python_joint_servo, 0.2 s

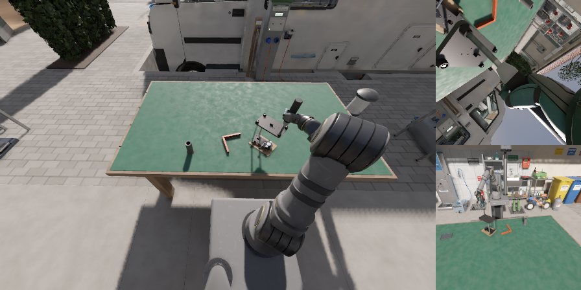R joints 27 22 -11 115 -72 -63 -48, 554 -174 331, 95 -29 -14, 27 95 -14, 0, tips 30 53 87, 16 28 62, 4 27 61. Torso joints 598. Base. Head 1 55. Camera 11 160 799, 58 1 -82, 2 -100 0
arm.servo_j([0.479, 0.385, -0.185, 2.011, -1.254, -1.093, -0.844])
arm.gripper.move(0.000)
arm.move_thumb(0.030, 0.053, 0.087)
arm.move_index(0.016, 0.028, 0.062)
arm.move_middle(0.004, 0.027, 0.061)
torso.move(0.598)
base.move(0.000, 0.000, 0.000)
head.move(0.019, 0.958)

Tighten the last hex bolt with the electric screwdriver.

arm.servo_j([0.480, 0.395, -0.183, 2.012, -1.245, -1.097, -0.861])
arm.move_thumb(0.028, 0.063, 0.080)
arm.move_index(0.017, 0.039, 0.044)
arm.move_middle(0.005, 0.037, 0.046)
